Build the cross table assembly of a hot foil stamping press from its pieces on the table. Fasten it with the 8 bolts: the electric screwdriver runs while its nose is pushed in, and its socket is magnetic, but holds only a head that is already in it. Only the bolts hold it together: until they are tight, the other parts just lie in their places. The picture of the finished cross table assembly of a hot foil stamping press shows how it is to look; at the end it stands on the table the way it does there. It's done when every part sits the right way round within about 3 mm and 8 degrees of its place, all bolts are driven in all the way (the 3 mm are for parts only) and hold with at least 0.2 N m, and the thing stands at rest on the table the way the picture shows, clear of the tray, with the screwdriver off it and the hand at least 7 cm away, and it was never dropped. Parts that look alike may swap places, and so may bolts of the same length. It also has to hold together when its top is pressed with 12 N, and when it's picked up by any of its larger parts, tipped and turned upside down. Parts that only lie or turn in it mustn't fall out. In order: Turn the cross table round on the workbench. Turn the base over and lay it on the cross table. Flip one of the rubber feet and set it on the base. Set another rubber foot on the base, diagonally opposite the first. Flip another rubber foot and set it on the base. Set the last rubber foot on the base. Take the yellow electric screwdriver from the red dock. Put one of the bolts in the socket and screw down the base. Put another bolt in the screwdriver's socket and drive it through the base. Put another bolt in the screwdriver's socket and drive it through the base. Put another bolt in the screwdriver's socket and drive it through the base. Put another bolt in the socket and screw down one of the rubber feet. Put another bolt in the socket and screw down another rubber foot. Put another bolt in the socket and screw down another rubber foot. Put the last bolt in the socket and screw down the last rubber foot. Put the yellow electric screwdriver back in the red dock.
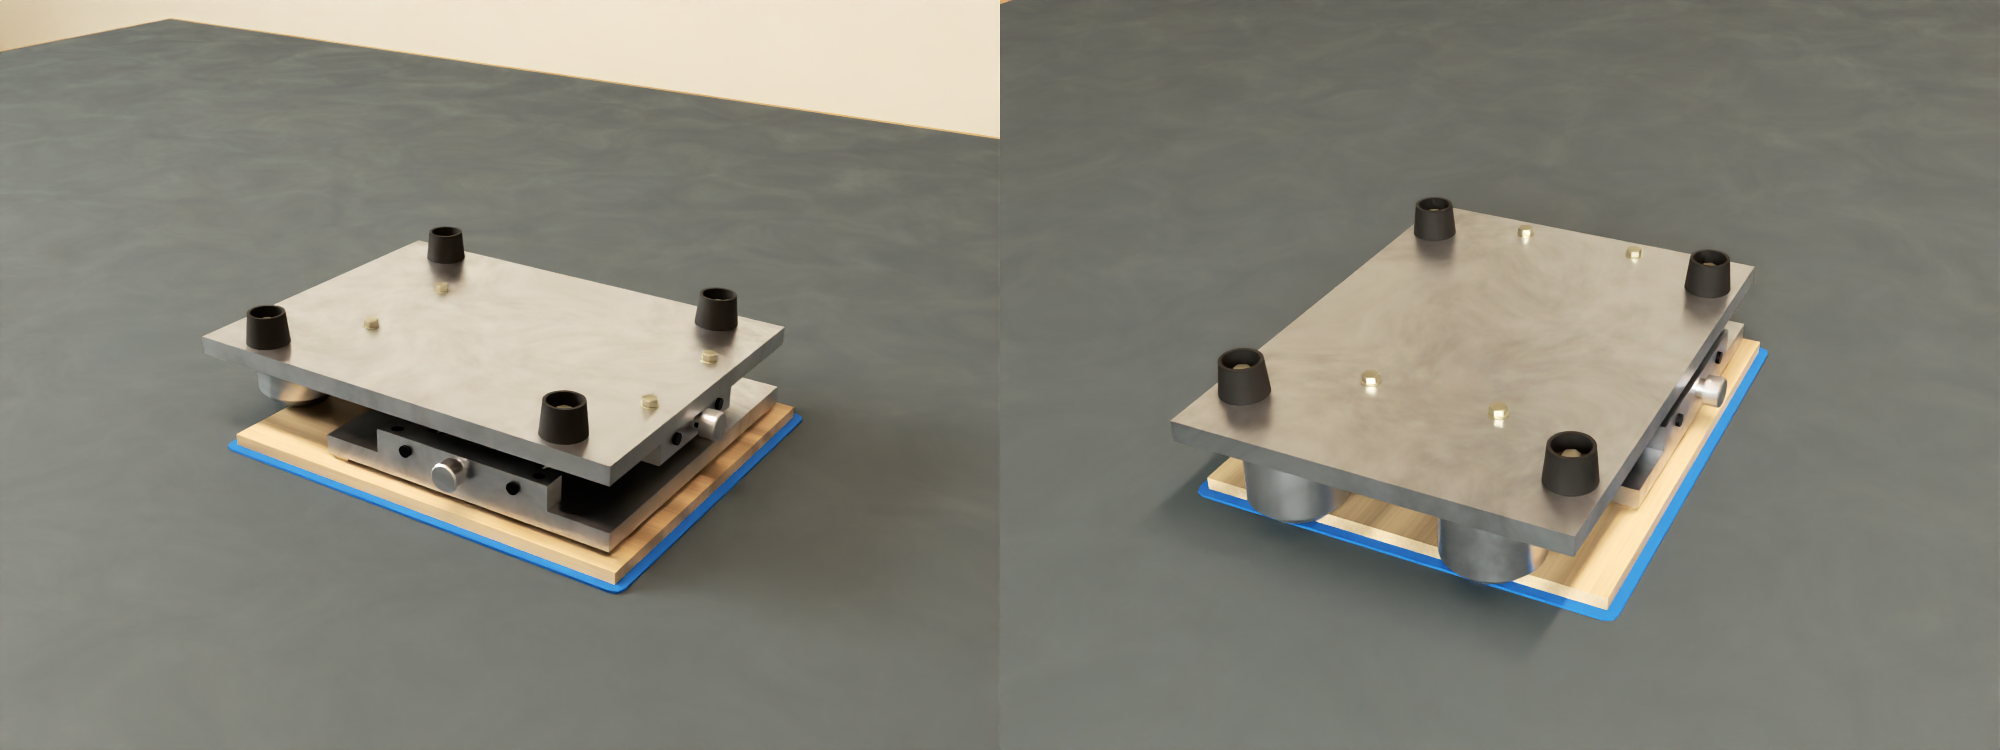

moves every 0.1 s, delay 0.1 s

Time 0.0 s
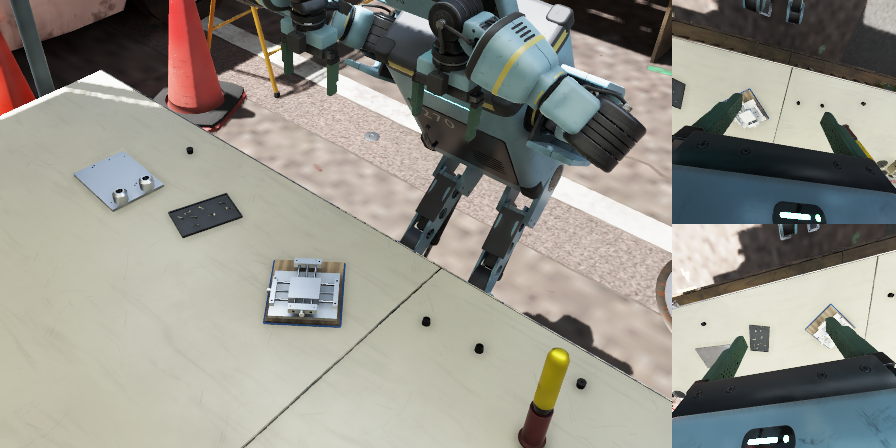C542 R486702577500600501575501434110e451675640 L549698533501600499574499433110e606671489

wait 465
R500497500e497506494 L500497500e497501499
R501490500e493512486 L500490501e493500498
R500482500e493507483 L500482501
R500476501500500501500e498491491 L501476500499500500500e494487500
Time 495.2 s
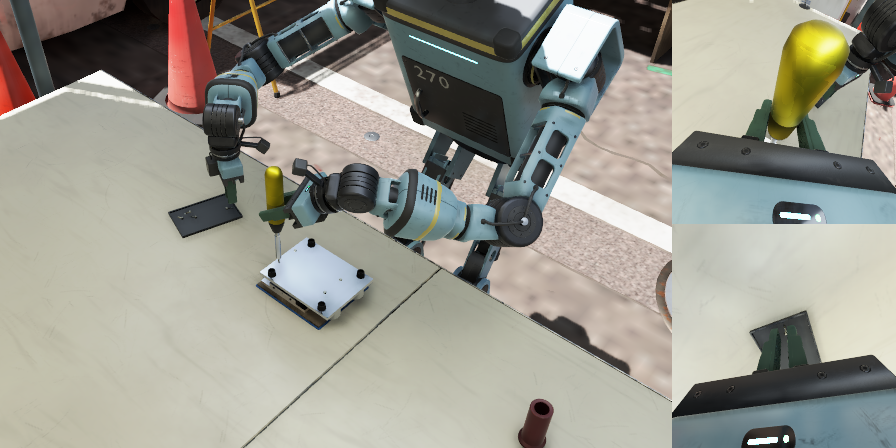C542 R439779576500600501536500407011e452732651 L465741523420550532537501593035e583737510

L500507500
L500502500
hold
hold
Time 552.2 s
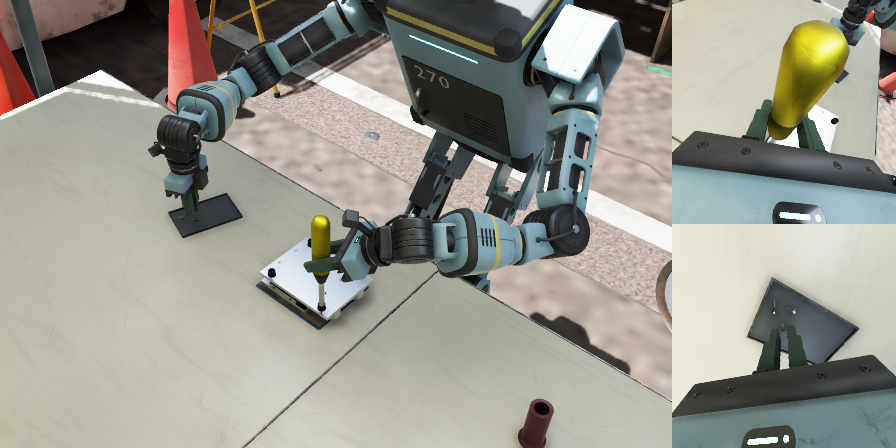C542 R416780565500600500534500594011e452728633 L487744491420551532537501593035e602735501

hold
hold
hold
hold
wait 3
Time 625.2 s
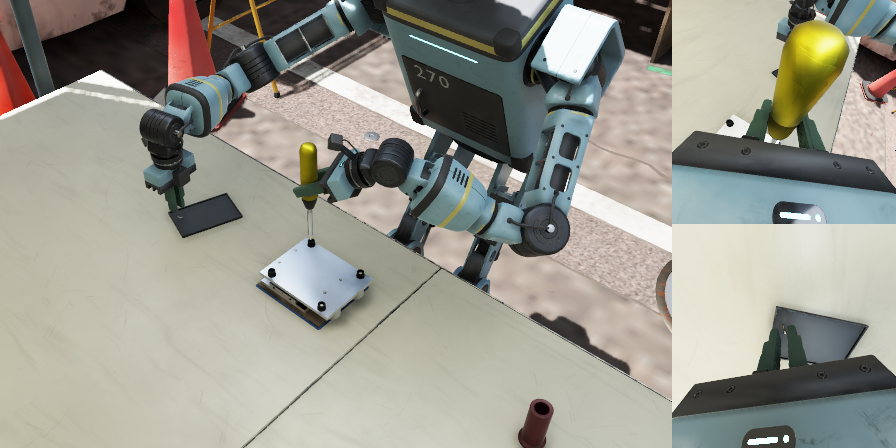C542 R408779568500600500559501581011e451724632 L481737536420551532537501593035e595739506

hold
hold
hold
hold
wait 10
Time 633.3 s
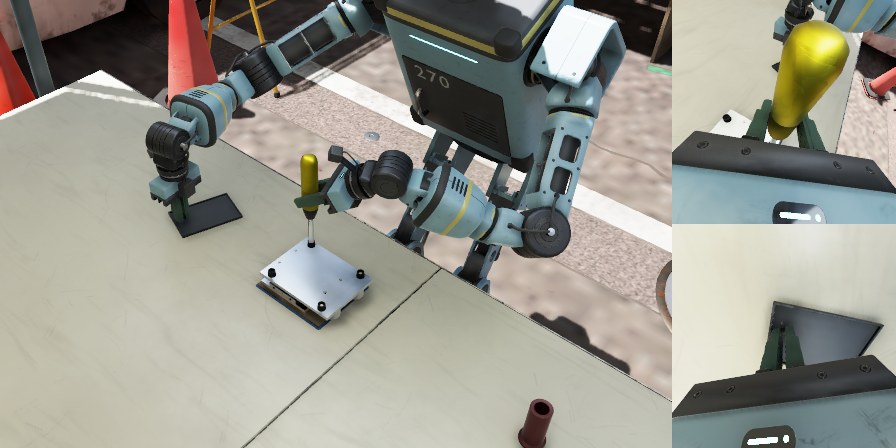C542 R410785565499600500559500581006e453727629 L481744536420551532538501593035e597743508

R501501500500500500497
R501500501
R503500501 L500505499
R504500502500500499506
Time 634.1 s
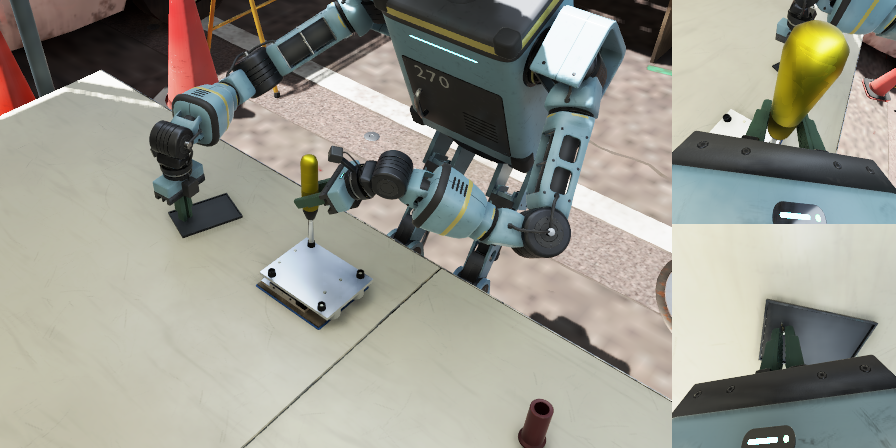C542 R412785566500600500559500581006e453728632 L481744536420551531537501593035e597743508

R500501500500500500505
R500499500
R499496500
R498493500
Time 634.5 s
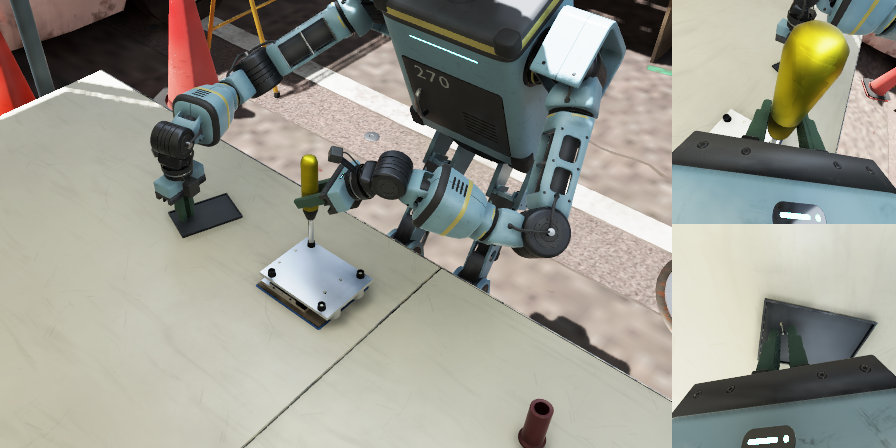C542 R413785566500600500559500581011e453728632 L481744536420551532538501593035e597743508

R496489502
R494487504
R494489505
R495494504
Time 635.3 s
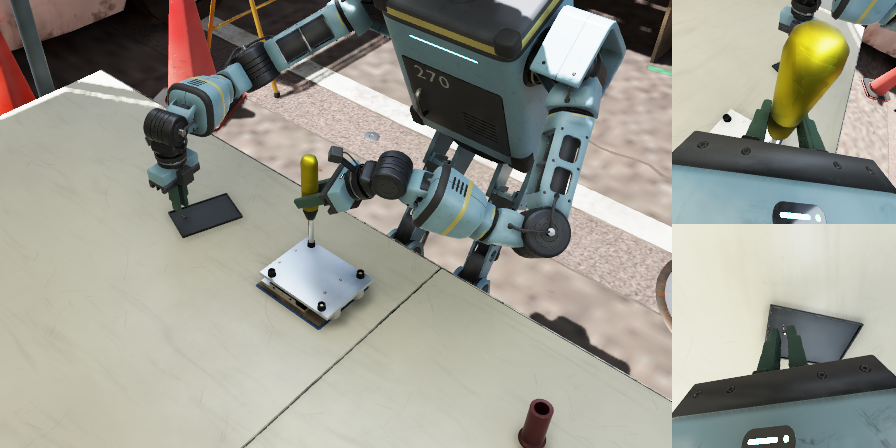C542 R410779568500600500559500581011e451725633 L481744536420551532538501593035e597743508

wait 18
R499501500500500500503
R499504500500501500500
R500508500500502500496
R500512500500502500500
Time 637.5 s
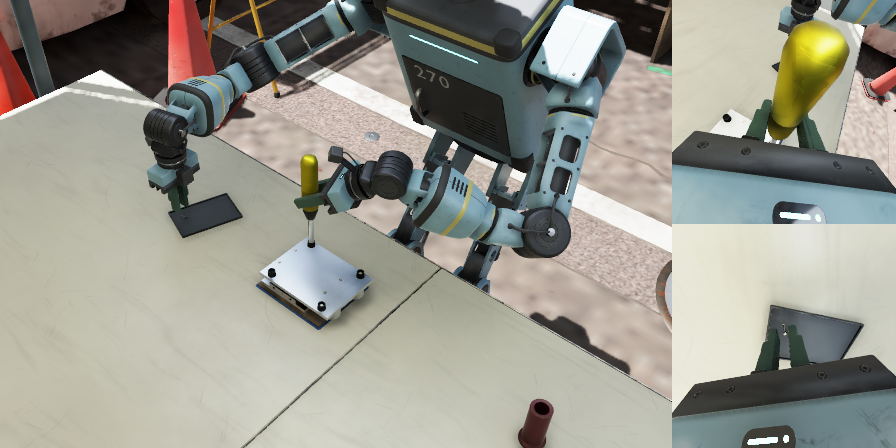C542 R410779568500600500559500581014e451725633 L481744536420551532538501593035e597743508

R499513499500502500500
R500512499
R501509499
R500506500
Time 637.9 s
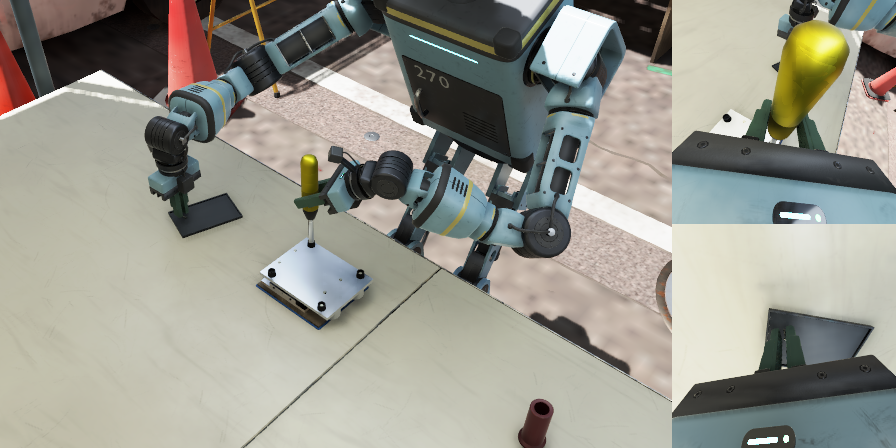C542 R410784568500600500561500579008e452727632 L481744536420551532538501593035e597743508

R500505500
hold
hold
R500501500500500500492
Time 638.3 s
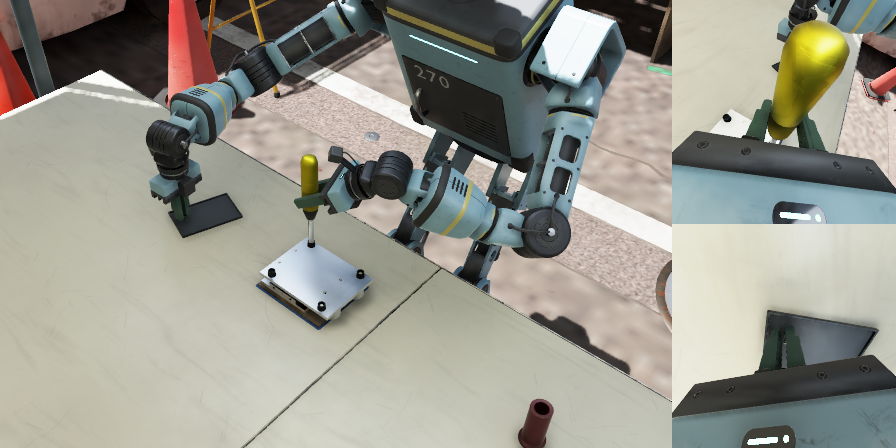C542 R410786568500600500561500579008e452728632 L481744536420551532538501593035e597743508

hold
hold
R499502500
hold
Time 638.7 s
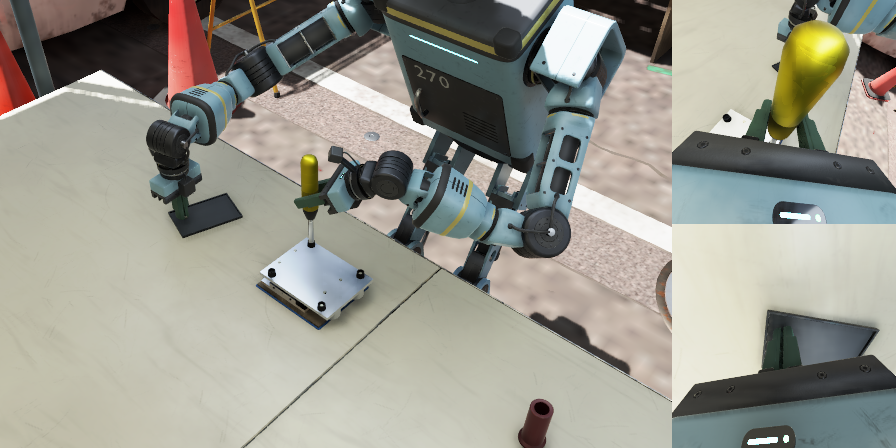C542 R410786568500600500561500579002e452728632 L481744536420551532538501593035e597743508

hold
hold
hold
hold
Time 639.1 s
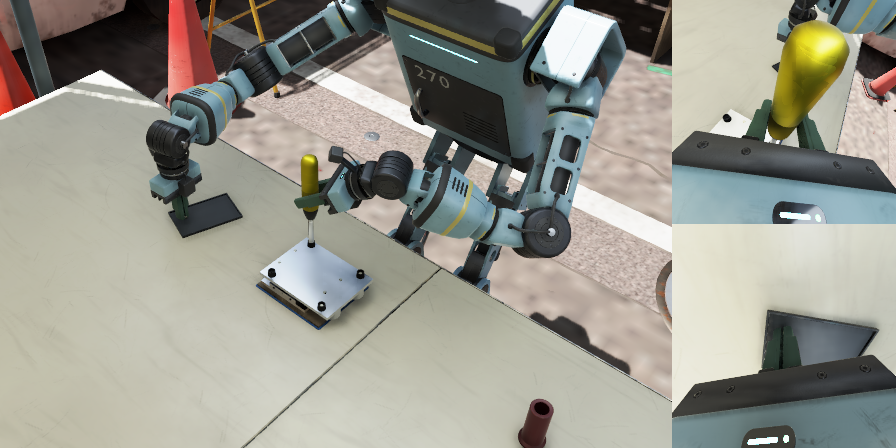C542 R410786568500600500561500579002e452728632 L481744536420551532538501593035e597743508

hold
hold
hold
hold
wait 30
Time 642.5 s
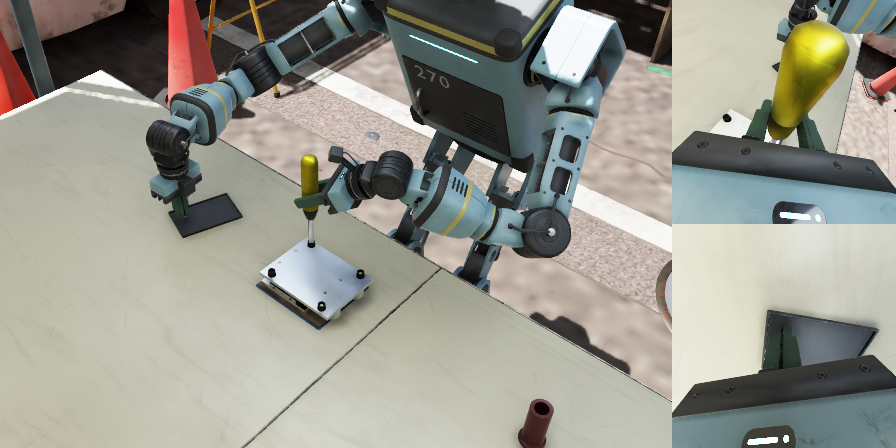C542 R410786568500600500561500579002e452728632 L481744536420551532538501593035e597743508

hold
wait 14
R499499500
R499494500
R501487499499500498500 L500504500
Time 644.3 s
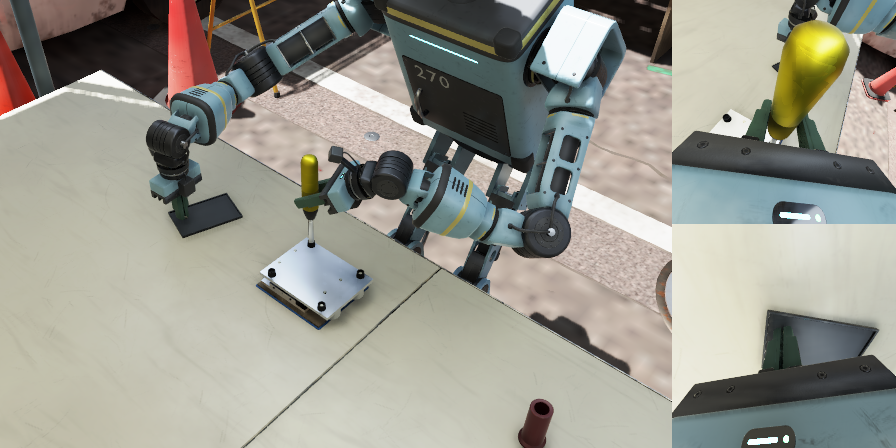C542 R410786568500600500561500579002e452728632 L481744536420551532538501593035e597743508

R506482497497500495500 L501502500
R516481492492499489500e500502504 L501497500
R528480485487499482500 L500491500
R540482480483499475500 L497483501501500500500
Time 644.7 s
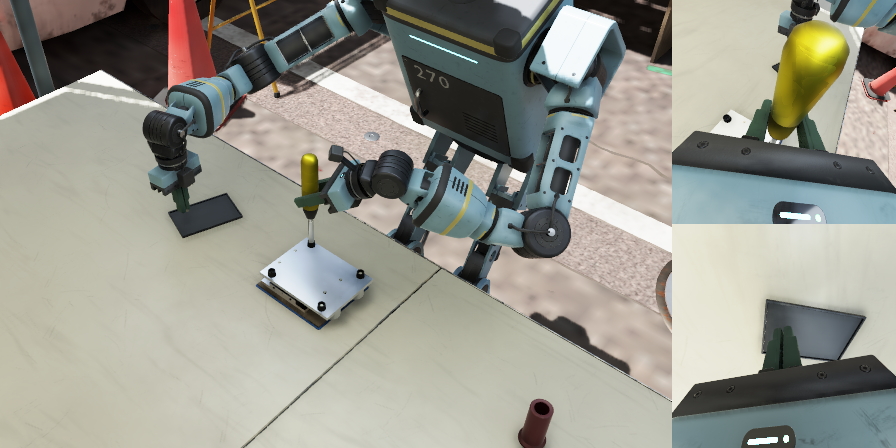C542 R413779567508600495561500579002e451727634 L481743536420551532538501593035e597743508

R548482476479498470500 L493472503
R554483475476498466500 L484466508
R555483475475498465500 L475465511
R553482474475499465500 L467464512
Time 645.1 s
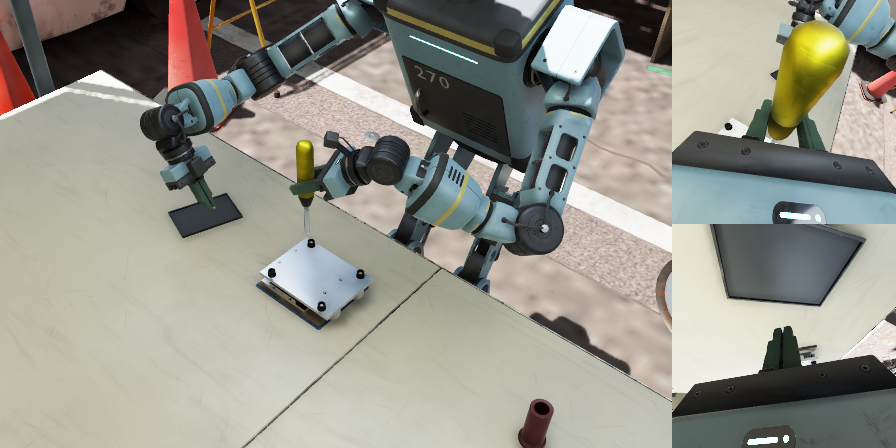C542 R433771557547582468558498581002e455732634 L478734538420551532538500593035e591739507

R551481474475499466500 L463466512
R546481476477499469500 L468474512500499500500
R541482480479500472500e529526487 L475482510
R532487485484500479500 L484492507
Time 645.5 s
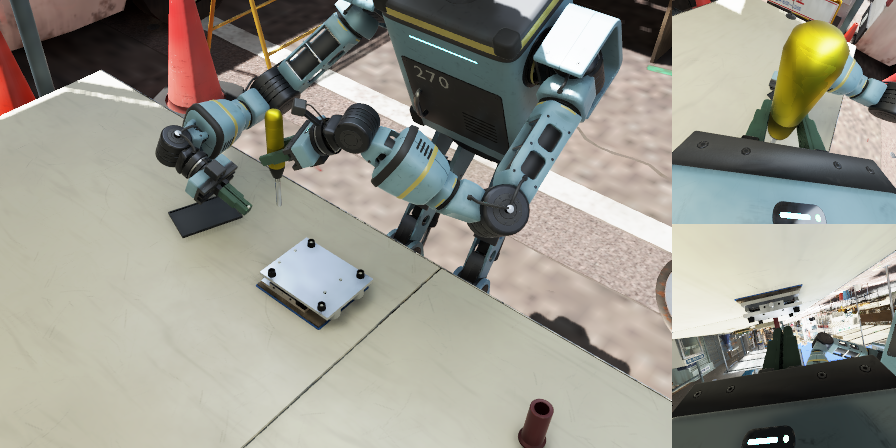C542 R454763547578536448556499583002e464743632 L463720543420551532538500593035e574729510

R520493491490500487500 L492501503
R510496495495500493500 L497506501
L499506500
hold
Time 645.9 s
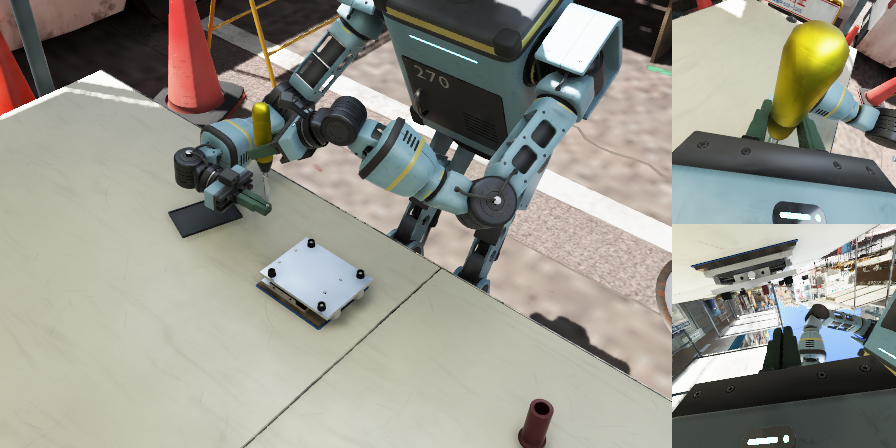C542 R464759542583508445556500583002e471749629 L458720544420551532537500593035e570727512

L501501500
hold
hold
hold
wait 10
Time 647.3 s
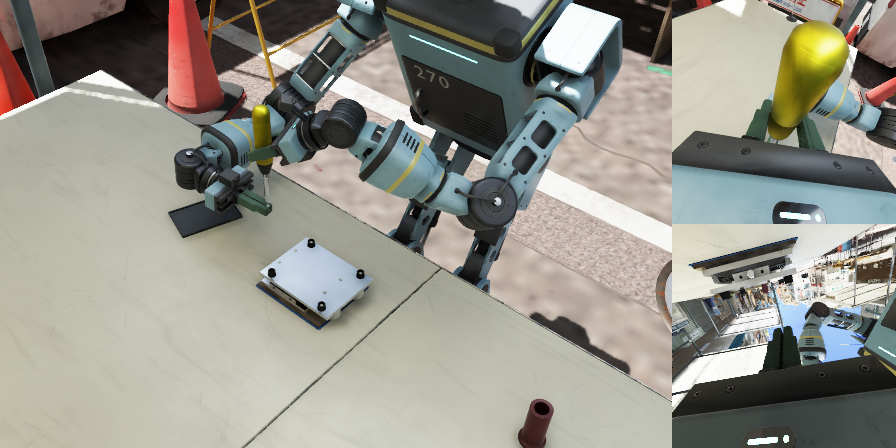C542 R464759542583508445556500583002e471749628 L458721545420551532537500593035e570728513

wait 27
L501500500
L501502500
L501504500
L501504500
L501504500
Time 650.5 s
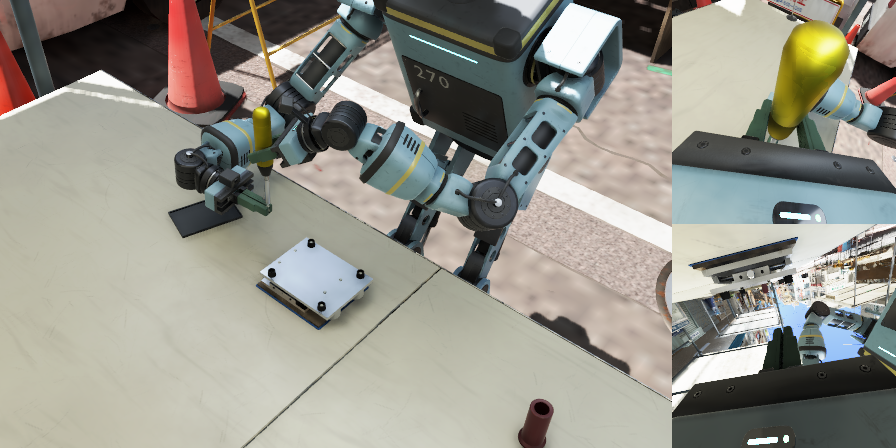C542 R464759542583508445556500583002e471749628 L459722545420551532537500593035e570729513

L500504500
L500504500
L500504500
L501505500500500499500
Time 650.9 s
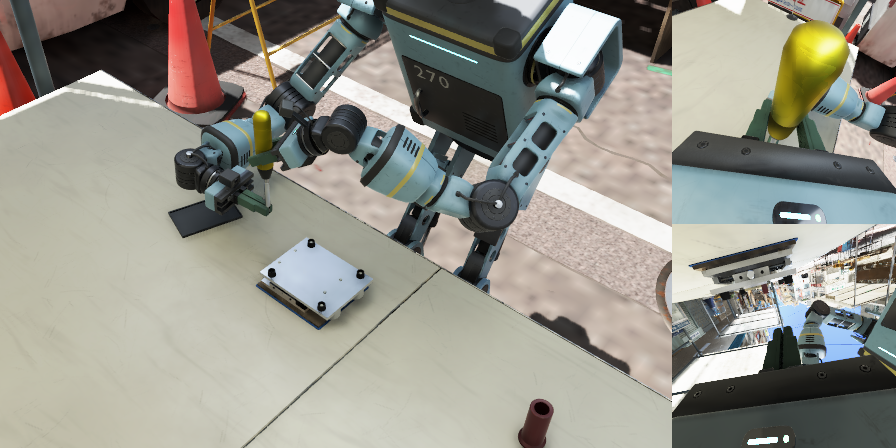C542 R464759542583508445556500583002e471749628 L459724545420551532537501593035e571730513

L500505499
L500505500
R500497500
L500501500
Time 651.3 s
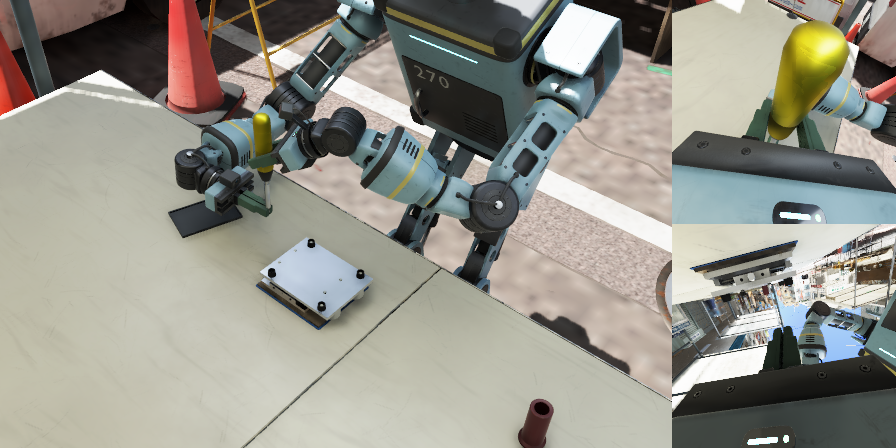C542 R464760542583509445556500583002e471750629 L458725545420551532537500593035e571730513

L500499500
L501498500
L501498500
L501498500500500500500
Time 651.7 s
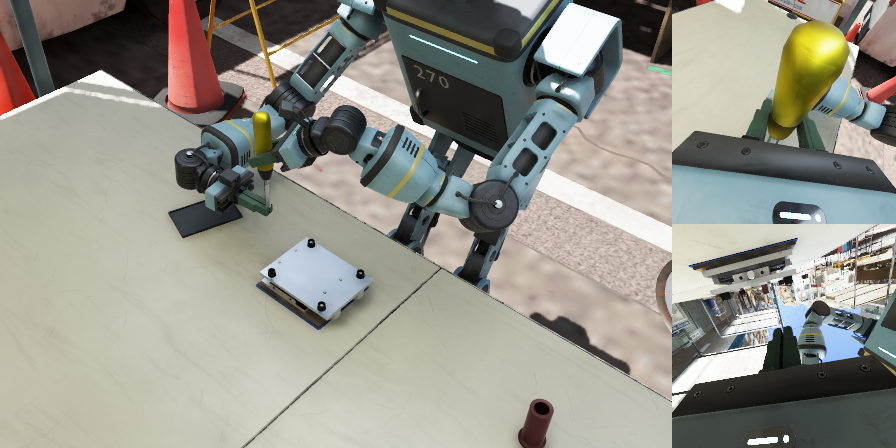C542 R464759542583508445556500583002e471750629 L459724545420551532537500593035e571730513

hold
hold
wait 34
L500498500
L500497500
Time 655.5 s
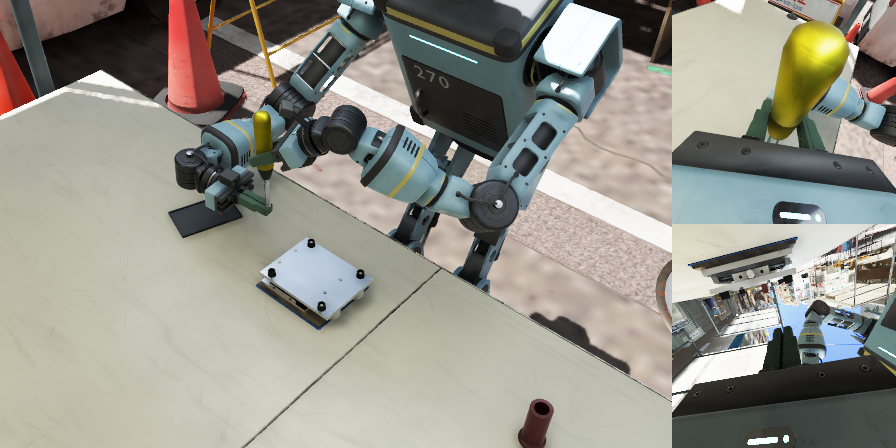C542 R464759542583508445556500583002e471750629 L459724545420551532537500593035e571730513

L501494500
L502492500
L502492500
L501495500
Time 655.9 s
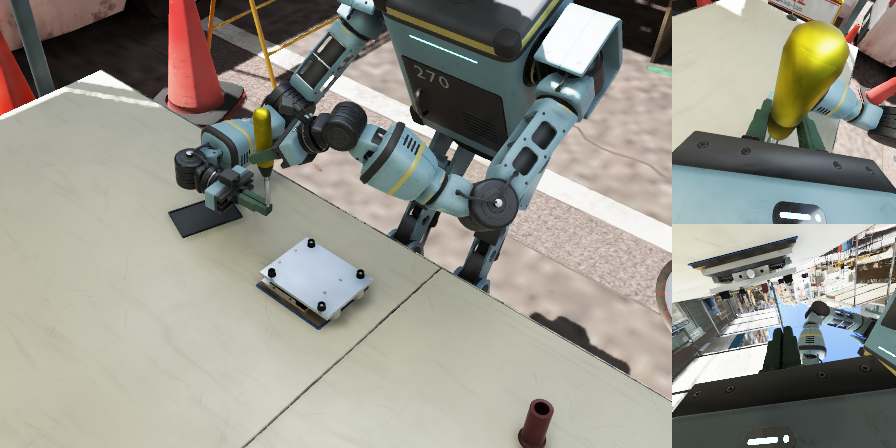C542 R464759542583508445556500583002e471750629 L459722545420551532537500593035e571729512

L500496500
hold
hold
R500500500
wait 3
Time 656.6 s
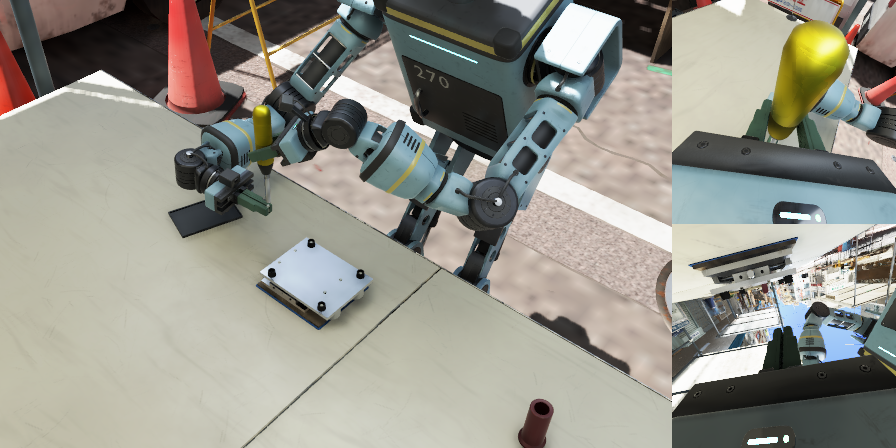C542 R464759542583508445556500583002e471749628 L459721545420551532537500593035e570728512

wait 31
L500500501
L500501501
L500503501
L500503500
L501504500
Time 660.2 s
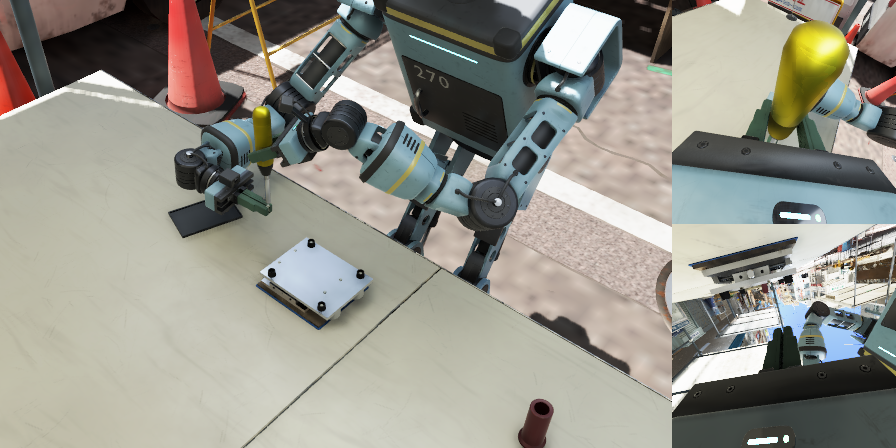C542 R464759542583508445556500583002e471749628 L459722545420551532537500593035e570728513

L501504500
L501504500
L501505500
L500506499
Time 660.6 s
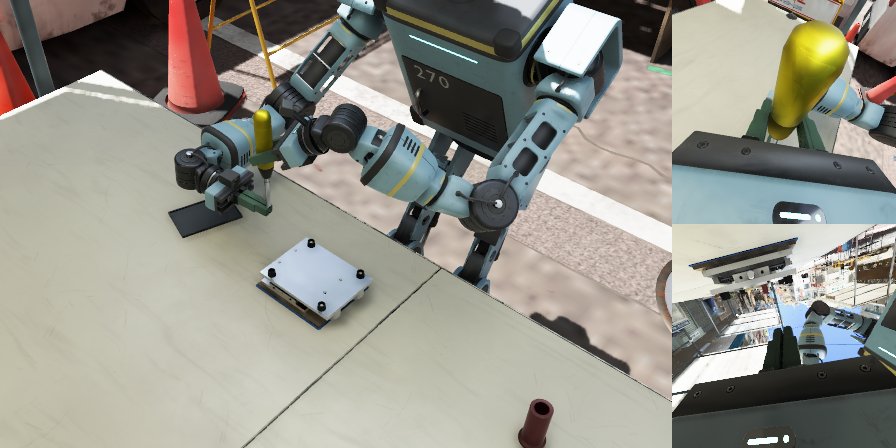C542 R464759542583508445556500583002e471750628 L459724545420551532537500593035e571730513

L500507499
L499507499
L499507500
L500505500
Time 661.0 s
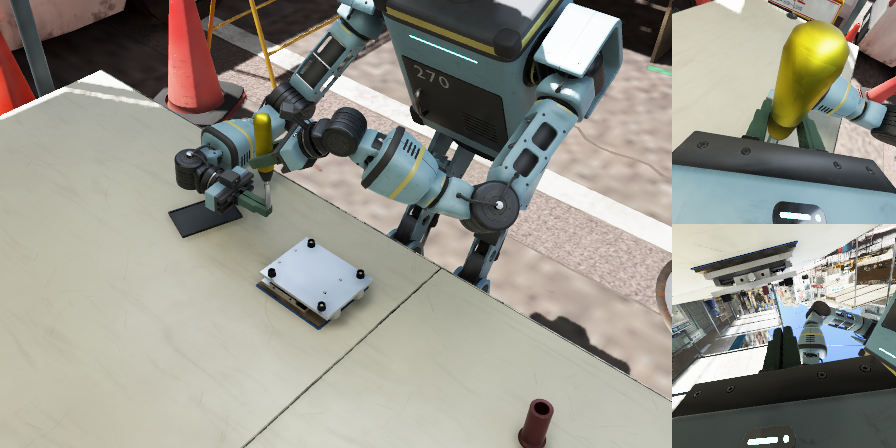C542 R464760542583509445556500583002e471750629 L459725544420551532537501593035e572730513

L501501500
L501499500
L500498500
L500499501
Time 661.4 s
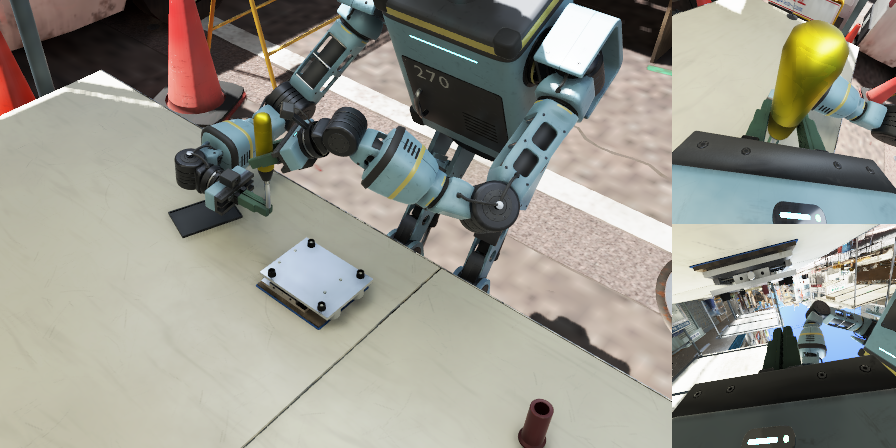C542 R464759542583508445556500583001e471750629 L459725544420551532537501593035e571730513

L500500501
hold
hold
hold
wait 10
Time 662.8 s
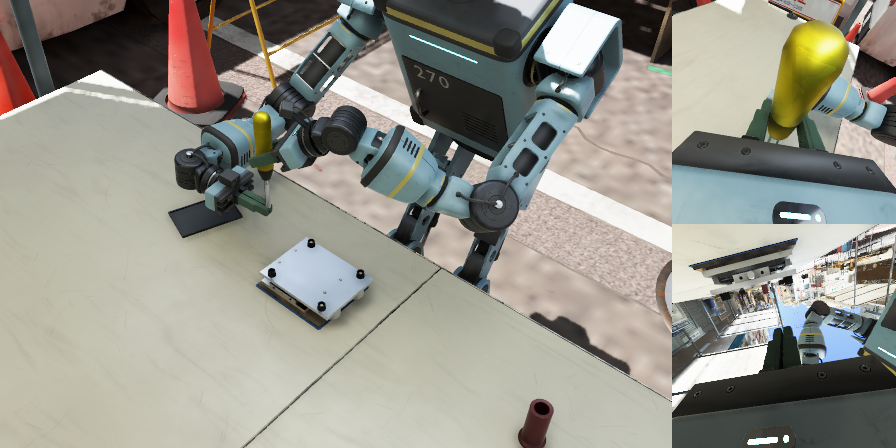C542 R464759542583508445556500583001e471749629 L459725545420551532537501593035e571730513

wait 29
R500499500500500500522
hold
hold
R501501501500500499500
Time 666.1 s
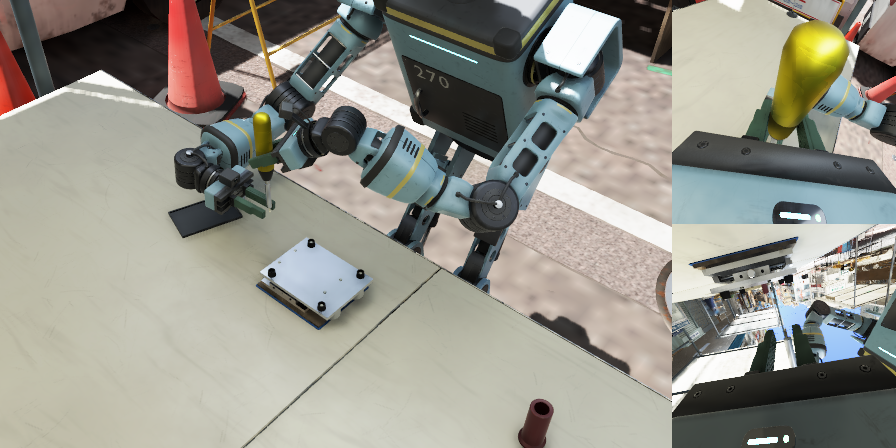C542 R464759542583508445556500583023e471749628 L459725545420551532537500593035e571730513

R500501501 L500496500
R497501503 L500493500
R493500506 L500491499
R487499510499500501500 L500490496
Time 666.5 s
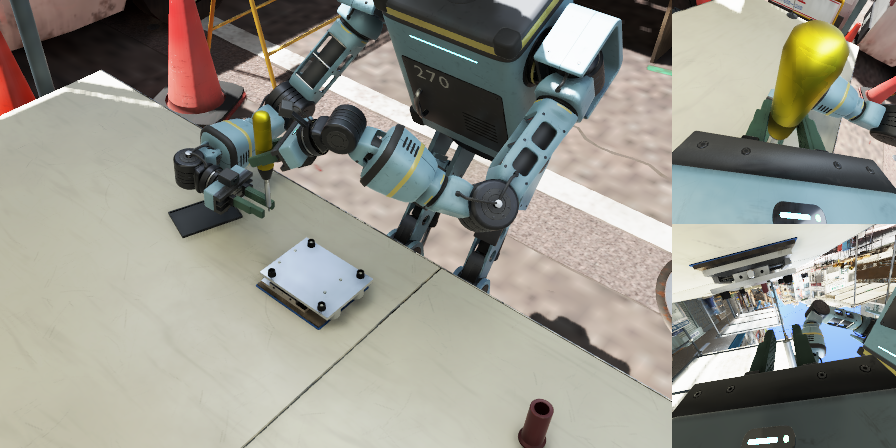C542 R463759543583508445556500583023e471749629 L459724545420551532537500593035e571730513

R483498513497500505511 L501491491
R481496515493501512500 L503496483
R484495514488502520500 L504502473
R489495512483502530500 L504508464500500501500
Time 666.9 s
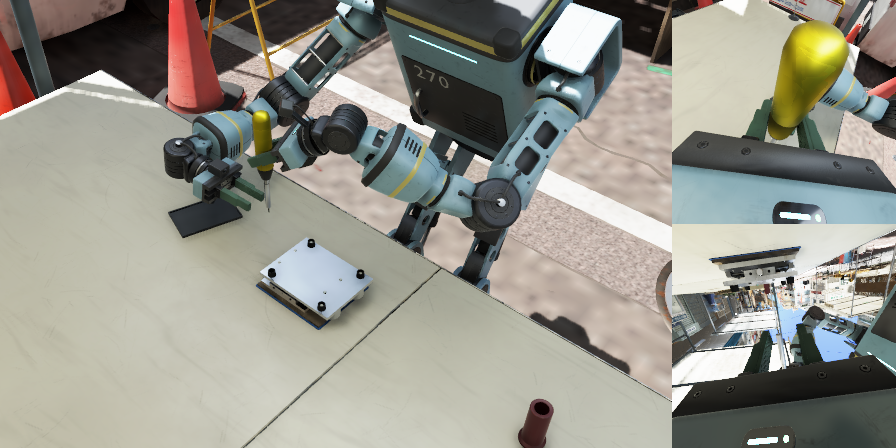C542 R456758548581513443556513582034e468747632 L459722539420551532537500593035e571728511

R494495511480501538500e502509528 L504513458
R497495510479499542500 L503516459
R498496510479496544500 L503517462
R497495511481493545500 L502517469
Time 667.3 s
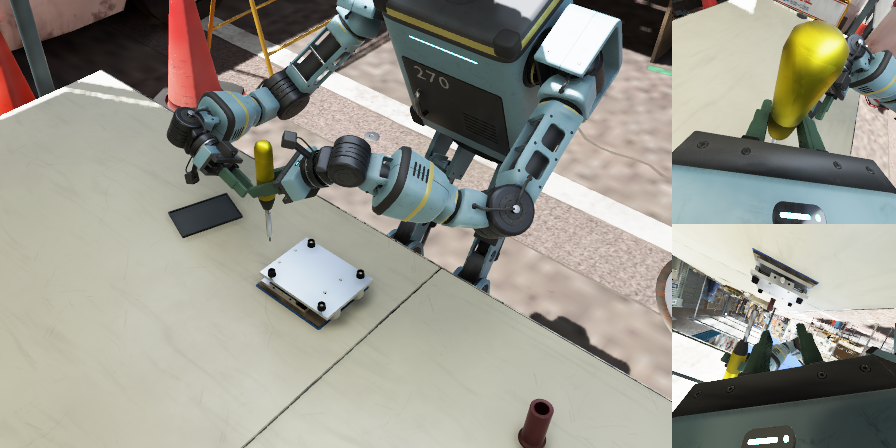C542 R453755553566537435533563570034e467750643 L461728522420551532537501593035e577728507

R497495511484491545500e499499524 L502517479
R497494510487489546500 L501515489
R496494510490486546500 L501512496
R496494511493483546500 L500508500
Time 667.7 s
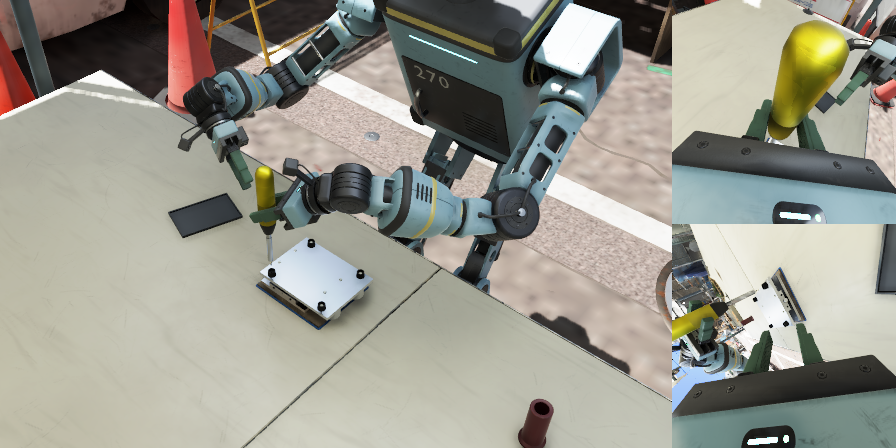C542 R452753557543560432471580552034e467750654 L461735514420551532537501593035e579730507

R496493511496482545500 L500504500
R496492512499480545500e489486515
R496493513502479543500
R496497512504480538500
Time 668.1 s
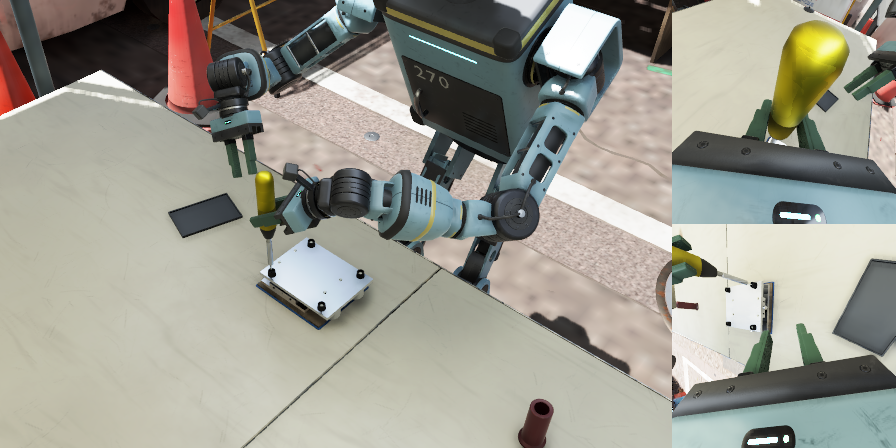C542 R450750563511577438411536528034e461742664 L461737514420551532537501593035e579731507

R497501509505484530500
R498506506504489521500
R499508504503493512500
R499508502
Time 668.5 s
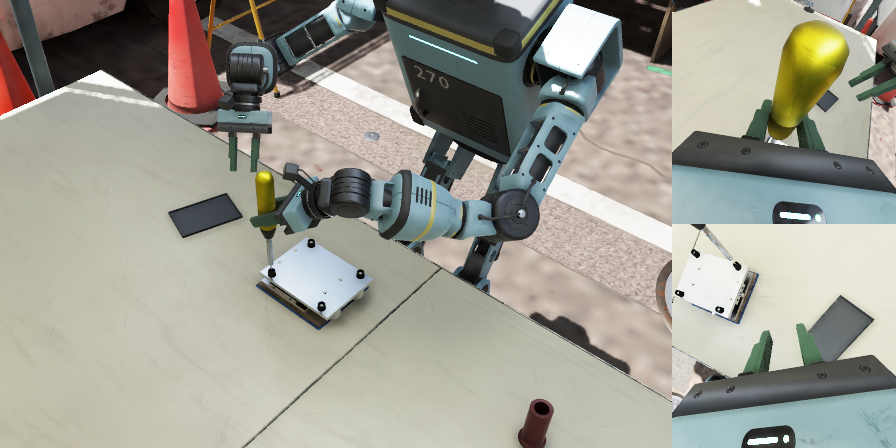C542 R449751565495581442401503512034e459739667 L461737514420551532537501593035e579731507

R499506500
R500503500
R500500500500500500500
hold
